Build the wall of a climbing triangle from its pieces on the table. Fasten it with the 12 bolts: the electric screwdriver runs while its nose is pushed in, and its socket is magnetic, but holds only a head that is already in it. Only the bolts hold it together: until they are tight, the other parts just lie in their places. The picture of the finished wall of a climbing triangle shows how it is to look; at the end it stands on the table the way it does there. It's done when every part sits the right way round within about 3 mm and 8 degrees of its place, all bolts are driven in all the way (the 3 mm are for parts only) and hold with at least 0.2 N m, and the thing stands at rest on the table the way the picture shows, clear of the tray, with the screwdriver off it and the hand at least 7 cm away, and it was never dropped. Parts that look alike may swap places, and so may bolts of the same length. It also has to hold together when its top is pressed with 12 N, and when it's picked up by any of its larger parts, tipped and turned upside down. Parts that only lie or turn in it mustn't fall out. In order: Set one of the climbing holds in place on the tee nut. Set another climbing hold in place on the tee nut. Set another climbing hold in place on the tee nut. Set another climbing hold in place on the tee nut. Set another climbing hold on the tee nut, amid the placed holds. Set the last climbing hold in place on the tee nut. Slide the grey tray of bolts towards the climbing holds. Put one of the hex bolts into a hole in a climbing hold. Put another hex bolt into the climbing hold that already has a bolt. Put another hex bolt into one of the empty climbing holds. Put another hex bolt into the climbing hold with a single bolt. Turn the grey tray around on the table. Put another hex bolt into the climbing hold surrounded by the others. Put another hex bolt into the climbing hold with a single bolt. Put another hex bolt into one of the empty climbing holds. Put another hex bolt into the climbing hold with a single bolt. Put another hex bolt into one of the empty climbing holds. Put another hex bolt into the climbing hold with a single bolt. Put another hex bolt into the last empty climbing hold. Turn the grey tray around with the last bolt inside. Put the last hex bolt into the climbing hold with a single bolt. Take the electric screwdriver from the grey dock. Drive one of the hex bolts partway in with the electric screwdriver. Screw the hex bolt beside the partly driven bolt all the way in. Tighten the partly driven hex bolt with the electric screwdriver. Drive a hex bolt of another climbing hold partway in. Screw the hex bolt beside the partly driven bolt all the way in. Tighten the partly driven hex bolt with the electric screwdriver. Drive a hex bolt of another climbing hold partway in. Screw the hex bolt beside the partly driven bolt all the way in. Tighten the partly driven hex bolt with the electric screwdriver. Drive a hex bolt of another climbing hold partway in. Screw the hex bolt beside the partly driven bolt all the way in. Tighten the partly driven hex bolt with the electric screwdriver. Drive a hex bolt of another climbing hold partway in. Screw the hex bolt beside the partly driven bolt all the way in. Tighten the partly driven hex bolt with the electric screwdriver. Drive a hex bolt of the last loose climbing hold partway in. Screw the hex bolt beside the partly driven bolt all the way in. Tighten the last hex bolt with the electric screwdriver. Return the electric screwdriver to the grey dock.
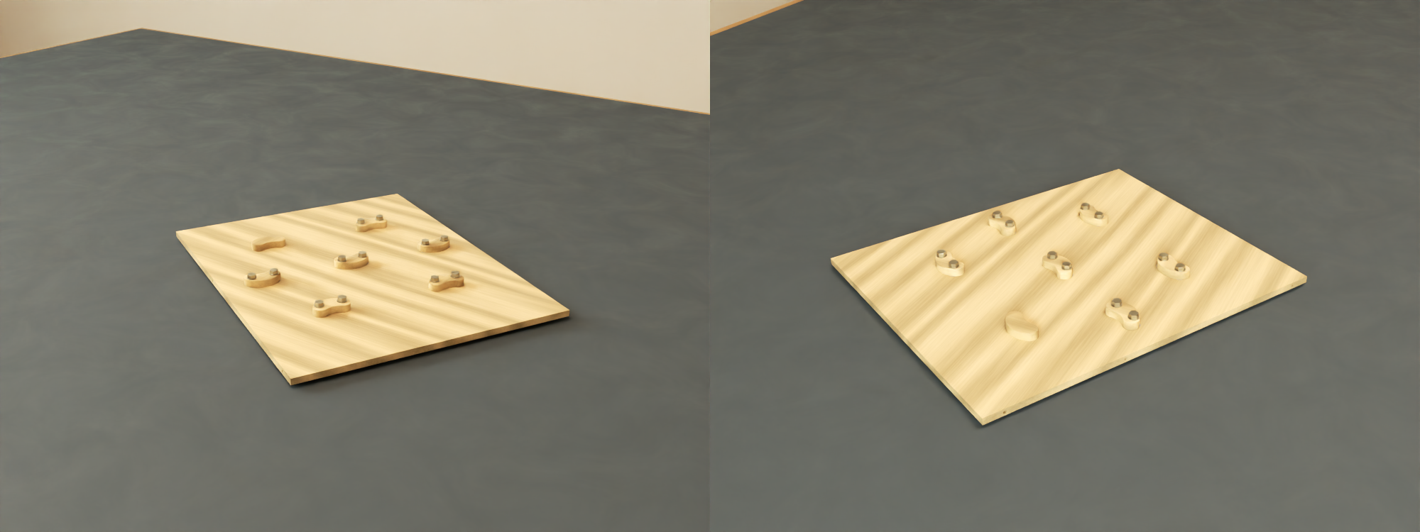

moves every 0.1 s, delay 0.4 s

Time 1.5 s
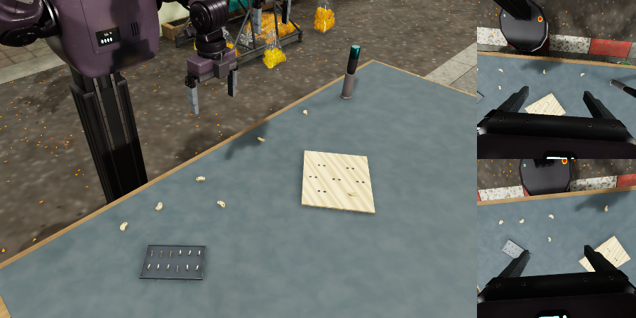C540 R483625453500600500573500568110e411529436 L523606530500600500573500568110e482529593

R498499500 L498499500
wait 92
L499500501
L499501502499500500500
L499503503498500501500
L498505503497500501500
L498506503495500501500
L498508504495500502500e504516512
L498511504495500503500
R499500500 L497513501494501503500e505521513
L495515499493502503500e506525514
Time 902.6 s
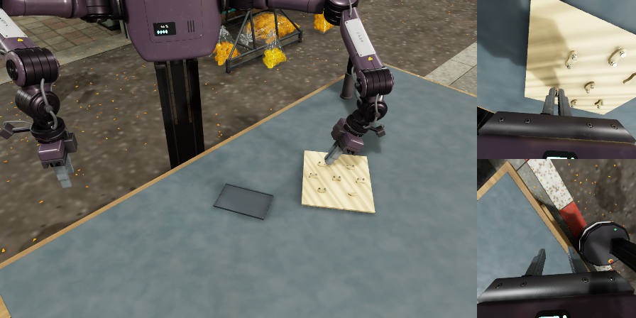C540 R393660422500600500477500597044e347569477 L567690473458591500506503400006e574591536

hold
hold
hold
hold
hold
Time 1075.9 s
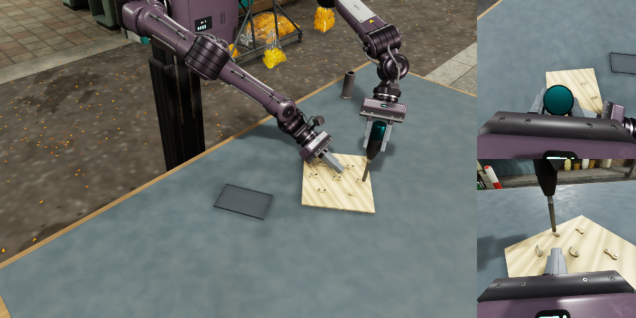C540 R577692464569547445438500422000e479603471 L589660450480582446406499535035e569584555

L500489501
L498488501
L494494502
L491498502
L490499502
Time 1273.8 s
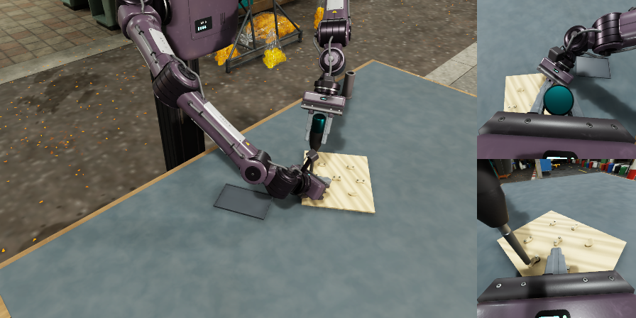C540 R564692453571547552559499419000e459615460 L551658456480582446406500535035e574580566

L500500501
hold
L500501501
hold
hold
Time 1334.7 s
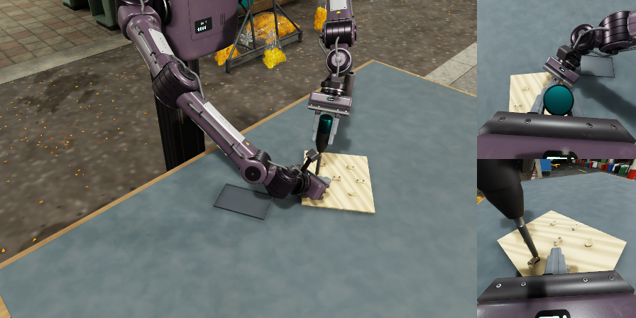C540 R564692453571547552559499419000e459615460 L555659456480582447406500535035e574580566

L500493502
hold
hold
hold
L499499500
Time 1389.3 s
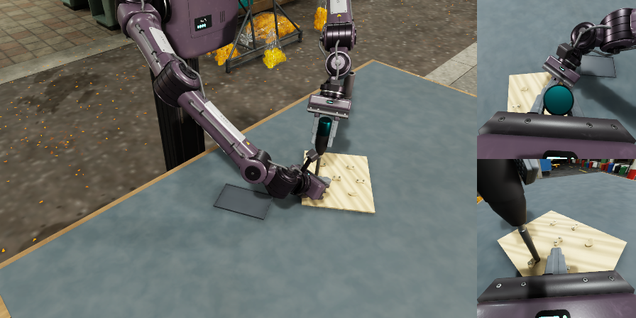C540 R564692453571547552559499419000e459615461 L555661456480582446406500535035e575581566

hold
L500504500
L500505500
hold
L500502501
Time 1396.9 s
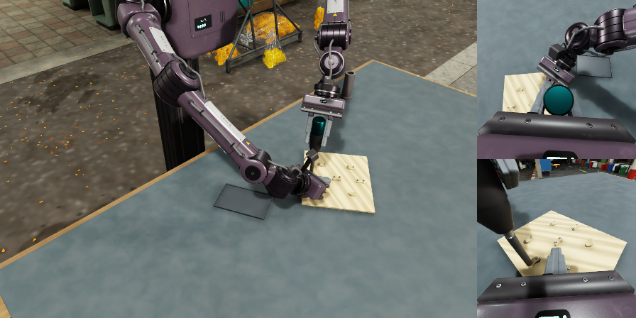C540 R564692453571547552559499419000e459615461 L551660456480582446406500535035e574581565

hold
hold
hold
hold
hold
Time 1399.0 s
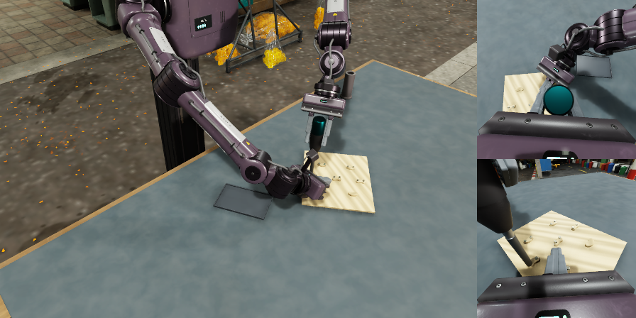C540 R564692453571547552559499419000e459615461 L551660456480582447406500535035e574581565

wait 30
L499498500
L499495500
L499490500
L500487501
L501490502
L504496502
L509498503
L518499505e501497503
L526498505
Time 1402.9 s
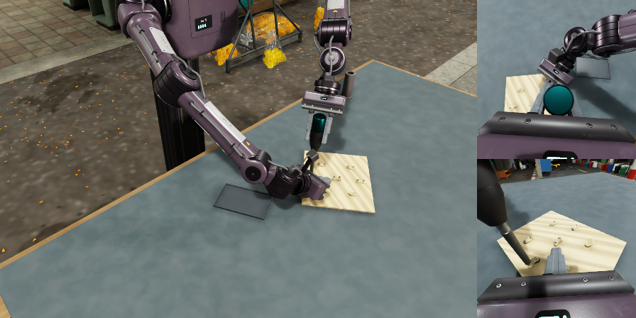C540 R564692453571547552559499420000e459615461 L551657456480582446406500535035e575579566

L529497500
L528498495
L525499490
L521499489
L515499492
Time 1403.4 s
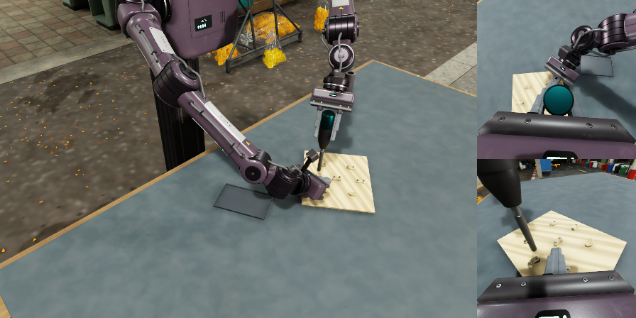C540 R564692453571547552559499420000e459615461 L558656458480582446406500535035e575578568

L509498495
L504498498
hold
hold
hold
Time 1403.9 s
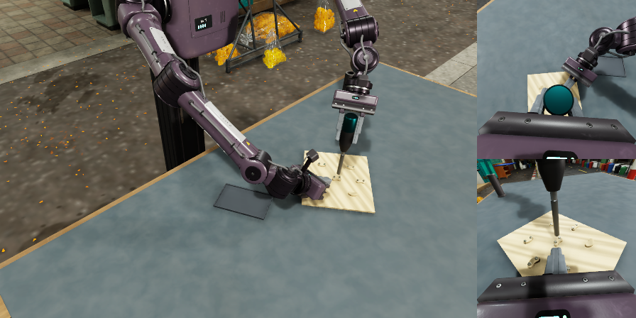C540 R564692453571547552559499420000e459615461 L571656453480582447406500535035e574579564

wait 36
L499499501
L498501502
L498503502
L499503502
L499502501
L499502501
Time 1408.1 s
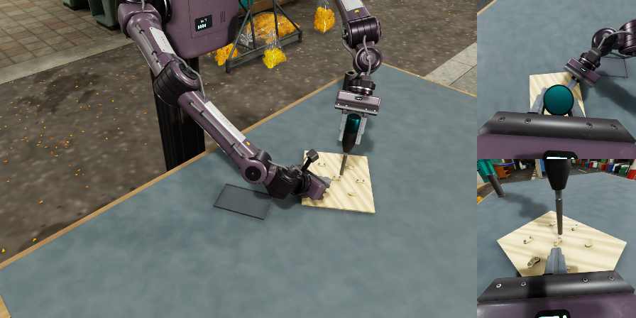C540 R564692453571547552559499420000e459615461 L572656452480582446406500535035e573579563

L499502501
L499501501
L499501501
L500500501
hold
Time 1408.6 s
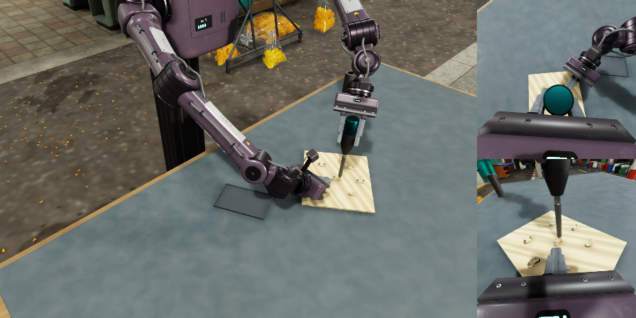C540 R564692453571547552559499420000e459615461 L572658453480582446406500535035e573580563

hold
hold
hold
hold
L499499501
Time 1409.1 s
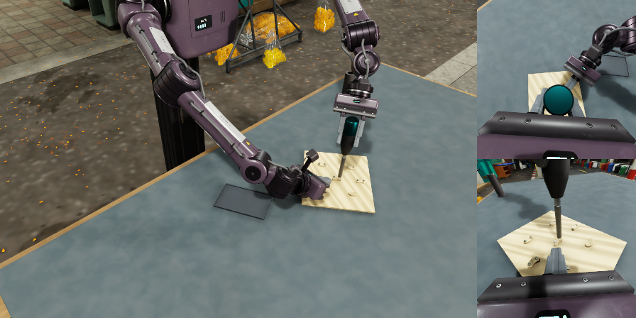C540 R564692453571547552559499419000e459615461 L572658453480582446406500535035e573580563

hold
hold
hold
hold
hold
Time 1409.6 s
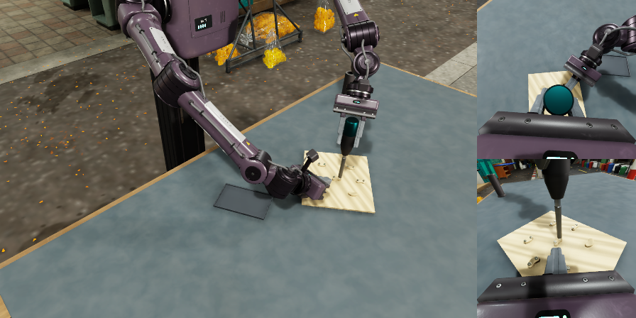C540 R564692453571547552559499420000e459615461 L572659453480582446406500535035e573580563

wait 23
L499500501
L500502501
L500504501
L500505501
L500506501
hold
hold
hold
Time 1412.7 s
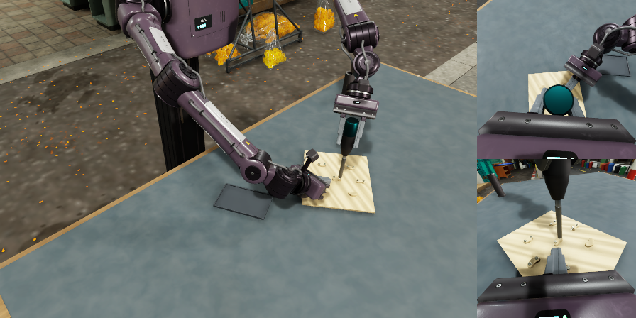C540 R564692453571547552559499419000e459615461 L572659453480582446406500535035e573581563

L499504501
hold
L499505501
hold
hold
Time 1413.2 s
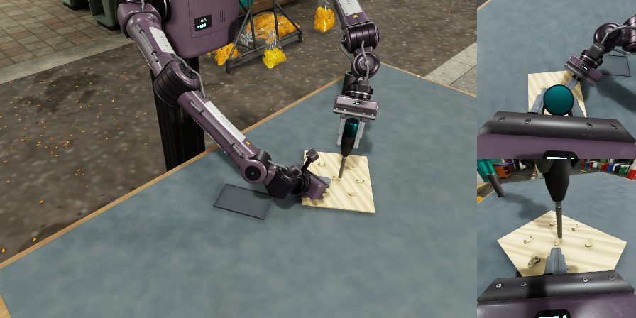C540 R564692453571547552559499419000e459615461 L572660453480582446406500535035e573581563

hold
hold
hold
hold
hold
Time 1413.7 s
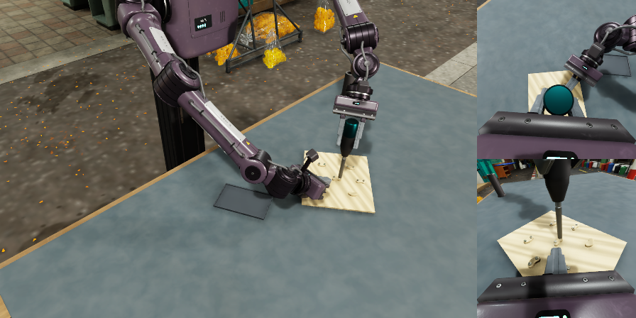C540 R564692453571547552559499419000e459615461 L572660453480582446406500535035e573581563

L500504501
L500501501
L500498501
L500498501
hold
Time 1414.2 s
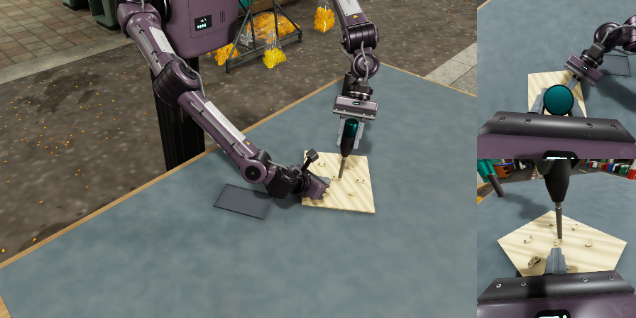C540 R564692453571547552559499419000e459615461 L572660453480582446406500535035e573581563

hold
hold
hold
hold
hold
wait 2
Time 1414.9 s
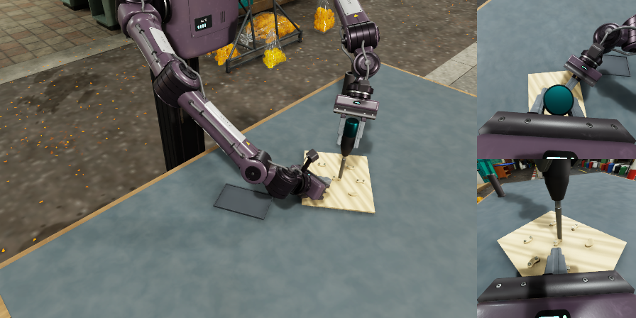C540 R564692453571547552559499420000e459615461 L572659453480582446406500535035e573581563

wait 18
L500498501
L500496500
L499493500
L499491501
L497492502
L494495503
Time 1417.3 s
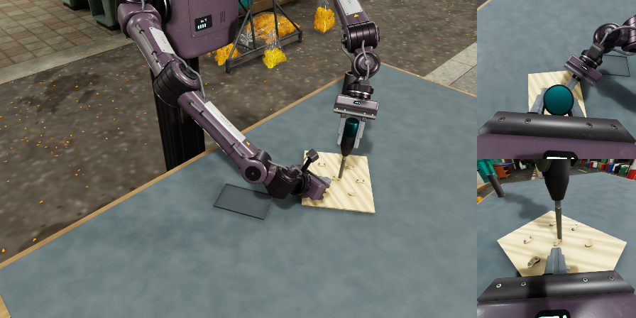C540 R564692453571547552559499420000e459615461 L572659453480582446406500535035e573581563

L492496502
L490497502
L491497502
hold
hold
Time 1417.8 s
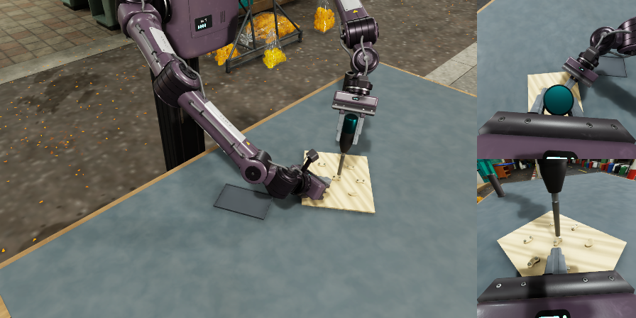C540 R564692453571547552559499420000e459615461 L570656453480582446406500535035e574579564

hold
hold
hold
hold
hold
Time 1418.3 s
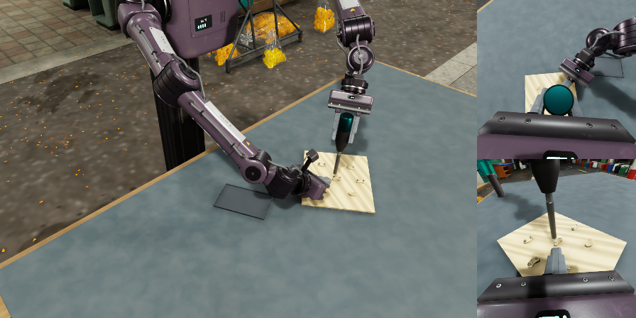C540 R564692453571547552559499420000e459615461 L568656454480582446406500535035e574579565

hold
hold
hold
hold
hold
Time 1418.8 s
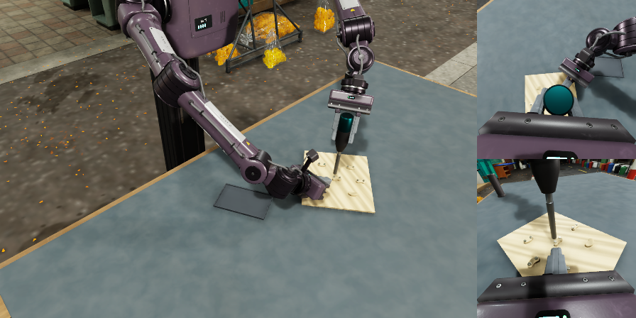C540 R564692453571547552559499420000e459615461 L568656454480582446406500535035e574579565

hold
hold
hold
hold
hold
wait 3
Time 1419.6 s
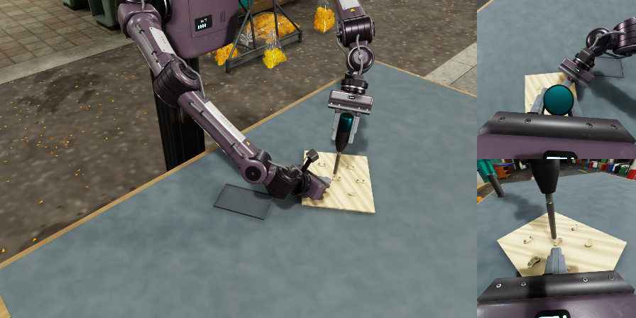C540 R564692453571547552559499420000e459615461 L568656454480582446406500535035e574579565

hold
hold
hold
hold
hold
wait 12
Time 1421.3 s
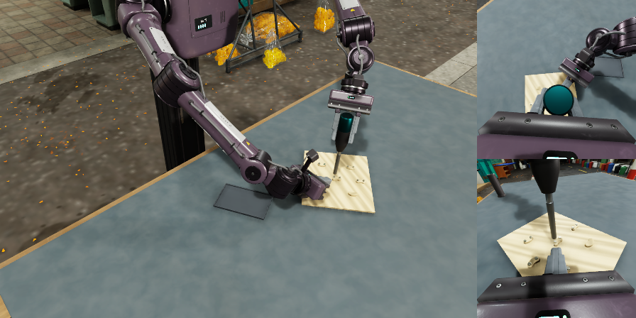C540 R564692453571547552559499420000e459615461 L568656454480582446406500535035e574579565

L498500499
L497501497
L496501495
L497501494
L498503496
L500505499
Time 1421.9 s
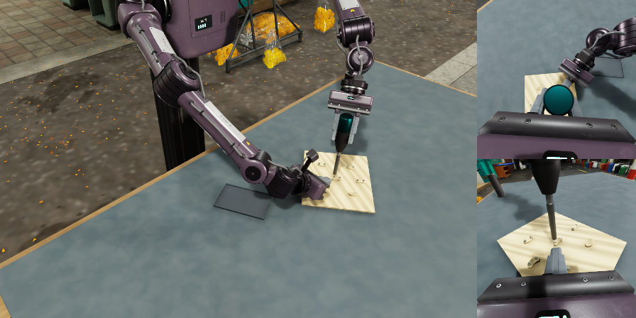C540 R564692453571547552559499420000e459615461 L567656453480582446406500535035e574579564

L501505501
L500503501
L500501502
hold
L501498503
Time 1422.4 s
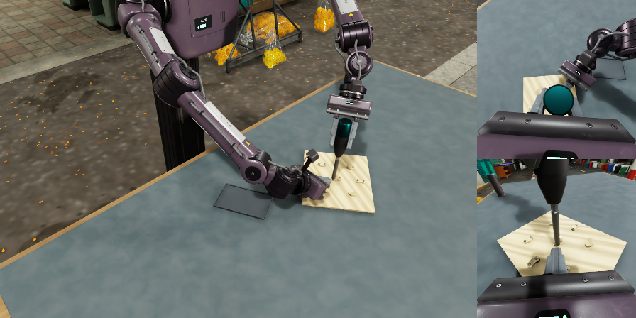C540 R564692453571547552559499420000e459615461 L567658451480582446406500535035e572580561

hold
hold
hold
L499496501
L499494501
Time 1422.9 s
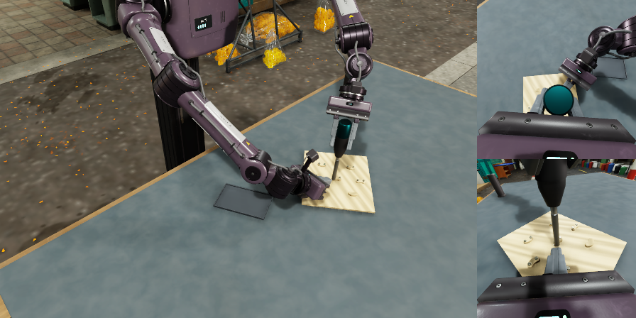C540 R564692453571547552559499420000e459615461 L567659451480582446406500535035e573581562

L500493502
L501494504
L501494506
L502495506
L502496504
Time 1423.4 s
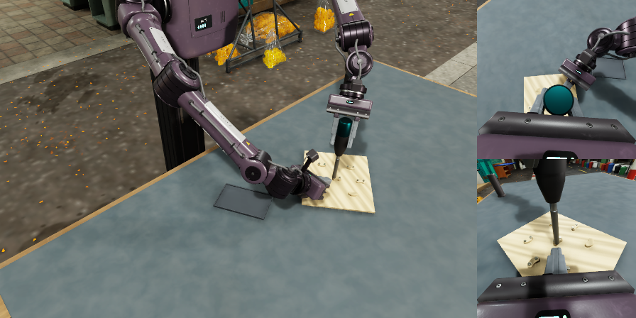C540 R564692453571547552559499420000e459615461 L567658451480582446406500535035e573580562

hold
hold
hold
hold
hold
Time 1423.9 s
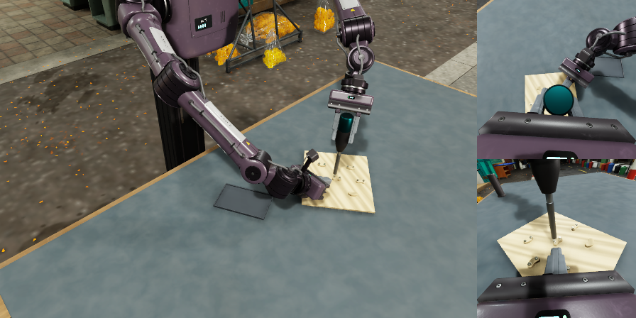C540 R564692453571547552559499420000e459615461 L568656454480582446406500535035e574579565

hold
hold
hold
hold
hold
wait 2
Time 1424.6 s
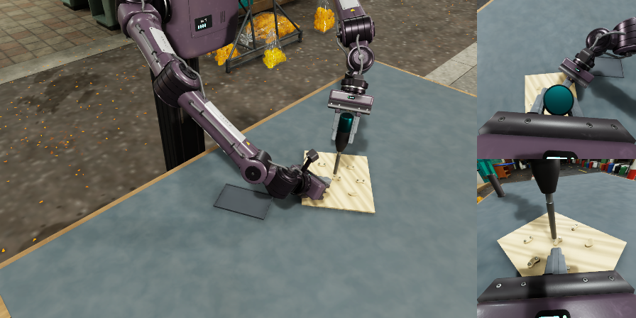C540 R564692453571547552559499420000e459615461 L568656453480582446406500535035e574579564

hold
hold
hold
hold
hold
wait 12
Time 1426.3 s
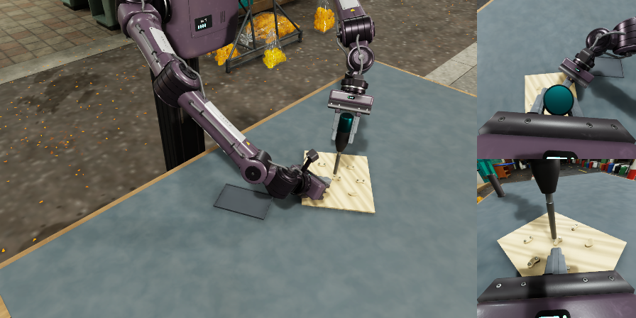C540 R564692453571547552559499420000e459615461 L568656453480582446406500535035e574579564

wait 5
L500499502
L500500505
L500501507
L501501508
L501502507
L500504504
L500505501
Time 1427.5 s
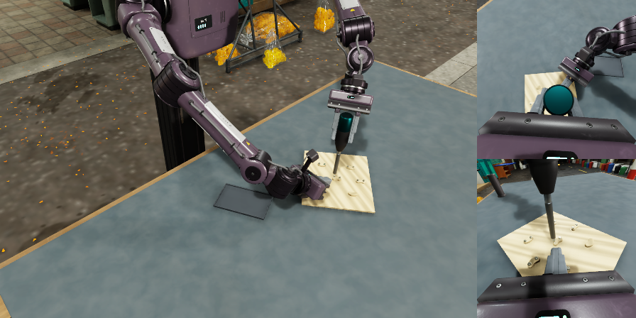C540 R564692453571547552559499420000e459615461 L568656455480582446406500535035e574579565

L501504500
hold
L499499500
L498498499
hold
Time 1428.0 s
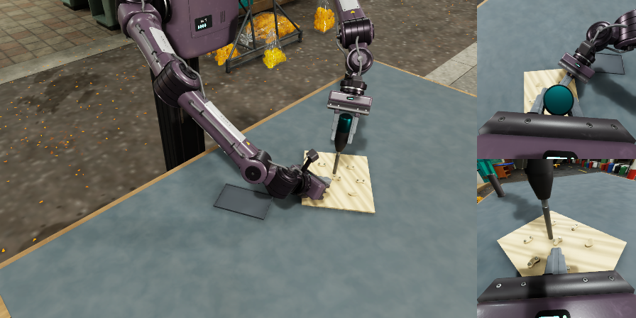C540 R564692453571547552559499420000e459615461 L568658456480582446406500535035e575580567

L499499499
hold
L499498501
L500495502
L500493501
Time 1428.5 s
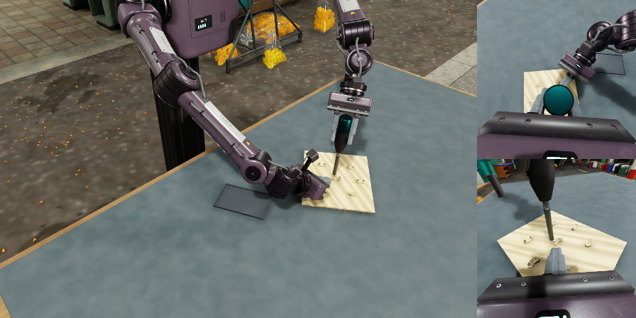C540 R564692453571547552559499420000e459615461 L568659456480582446406500535035e575580566

L498494498
L498494495
L499494495
L500495496
hold
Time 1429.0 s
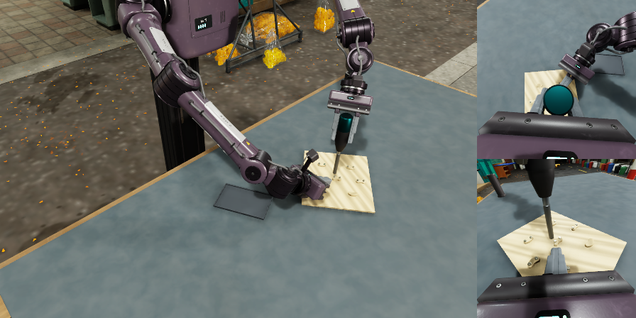C540 R564692453571547552559499420000e459615461 L568657456480582446406500535035e575580567

hold
hold
hold
hold
hold
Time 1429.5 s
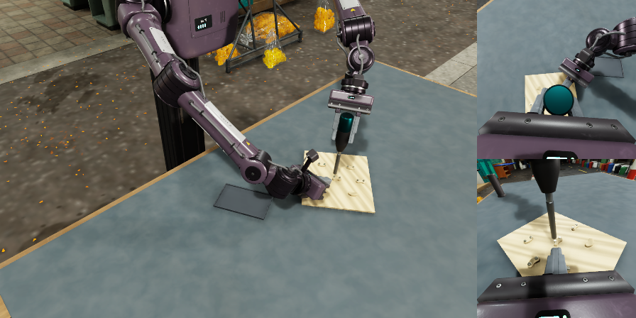C540 R564692453571547552559499420000e459615461 L568656453480582447406500535035e574579564

hold
hold
hold
hold
hold
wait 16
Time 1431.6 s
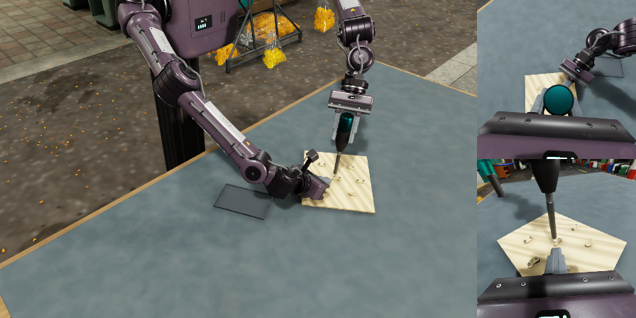C540 R564692453571547552559499420000e459615461 L568656454480582446406500535035e574579565

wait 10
L499500501
L499502500
L499503500
hold
L499501501
L499502501
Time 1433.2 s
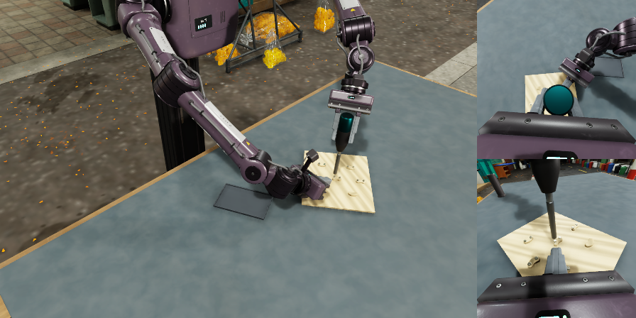C540 R564692453571547552559499420000e459615461 L568656454480582446406500535035e574579564

L499502502
L500502502
hold
L500501501
L500501501
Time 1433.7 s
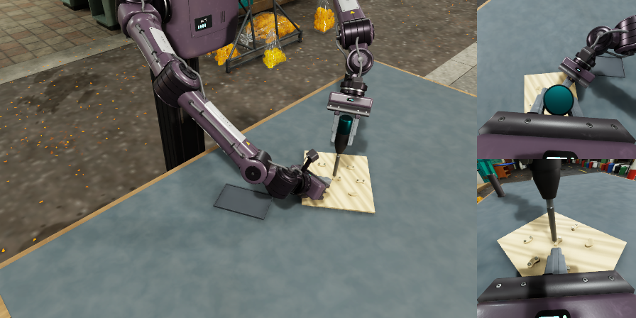C540 R564692453571547552559499420000e459615461 L568658453480582446406500535035e574580564

hold
hold
hold
hold
hold
hold
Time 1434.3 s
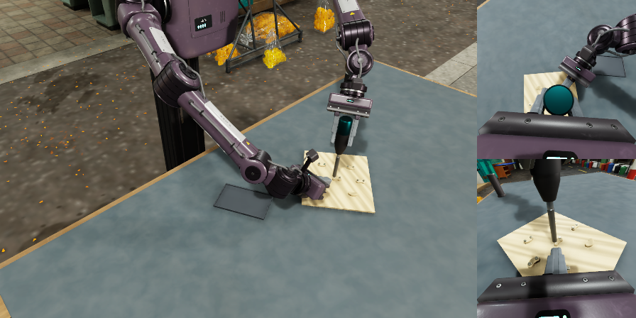C540 R564692453571547552559499419000e459615461 L568658454480582446406500535035e574580564

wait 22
L500502501
L500504501
L500506501
L500506501
L500506501
L500506501
hold
hold
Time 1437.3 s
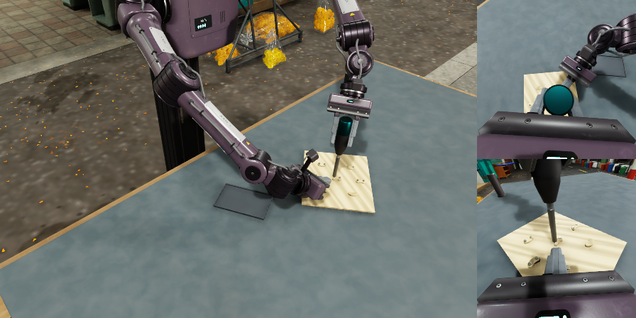C540 R564692453571547552559499419000e459615461 L568659454480582446406500535035e574581564

hold
hold
hold
L500504501
L500505500
